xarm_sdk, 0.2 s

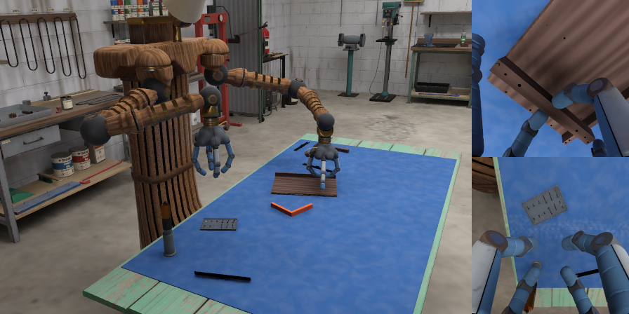R 471 -399 268, 0 0 -100, 71 -71 0, 56, tips 0 -38 178, 38 0 179, 0 38 179, -37 0 179. L 699 206 56, -1 0 -100, -94 -33 1, 15, tips 0 17 163, 127 0 171, 0 -18 163, -127 0 171. Base. Camera 1345 -1688 866, -48 81 -33, 86 50 -3
right.set_servo_cartesian([471.5, -398.7, 268.2, -179.9, 0.0, 45.0])
right.set_gripper_position(243)
right.move_thumb(0.0, -37.9, 178.4)
right.move_index(37.7, 0.0, 179.0)
right.move_middle(0.2, 37.7, 179.1)
right.move_ring(-37.3, 0.2, 179.0)
left.set_servo_cartesian([699.1, 206.3, 55.5, 179.4, 0.0, -70.8])
left.set_gripper_position(66)
left.move_thumb(0.0, 17.2, 162.9)
left.move_index(127.3, 0.0, 171.5)
left.move_middle(0.0, -17.6, 162.9)
left.move_ring(-127.3, 0.0, 171.5)
base.move(0.0, 0.0, 0.0)

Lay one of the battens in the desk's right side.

right.set_servo_cartesian([471.6, -398.3, 268.1, -179.8, 0.0, 44.9])
right.set_gripper_position(245)
right.move_thumb(0.0, -38.0, 178.4)
right.move_index(38.0, 0.1, 179.1)
right.move_middle(0.2, 38.0, 179.2)
right.move_ring(-37.8, 0.5, 178.2)
left.set_servo_cartesian([698.9, 205.9, 51.2, 179.7, 0.0, -70.6])
left.set_gripper_position(2)
left.move_thumb(0.0, 14.8, 161.5)
left.move_index(127.7, 0.0, 171.3)
left.move_middle(0.0, -13.6, 159.8)
left.move_ring(-127.7, 0.0, 171.3)
base.move(-0.1, -0.1, 0.0)
